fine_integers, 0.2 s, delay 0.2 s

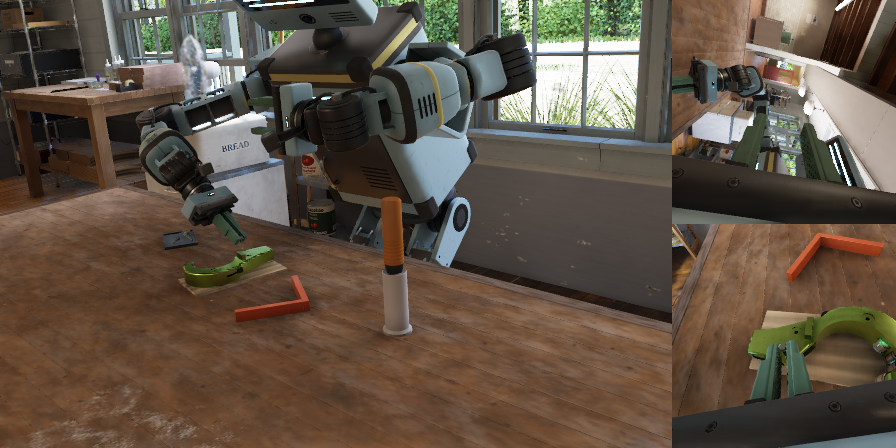R 461 19 826, -9 78 -63, 99 13 2, 8. L 534 224 1103, -2 -100 0, 0 0 100, 38. Base. Camera 1262 1144 1264, -67 -68 -30, -70 71 -7
46077,1899,82635,-15547,-17898,-7695,818,53393,22401,110315,15752,-164,-183,3780,0,0,0

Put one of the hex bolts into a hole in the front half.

46066,1894,82153,-15491,-17730,-7662,9,53422,22372,110284,15707,-195,-167,3780,0,1,0
